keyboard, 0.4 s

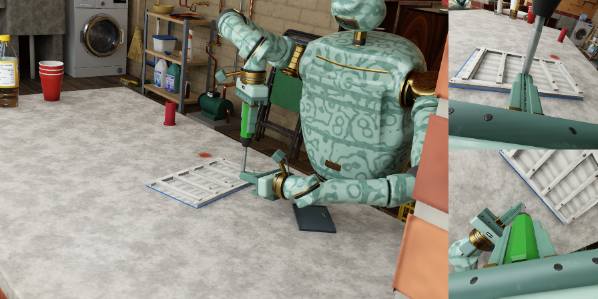R 102 440 1423, 1 100 0, -34 0 94, 31. L 109 579 1416, -70 15 70, 71 0 71, 1. Base. Camera 1415, 3 34 94, 100 -9 0

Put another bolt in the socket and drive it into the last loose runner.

R> d1 r5 w1 x10 L> x1
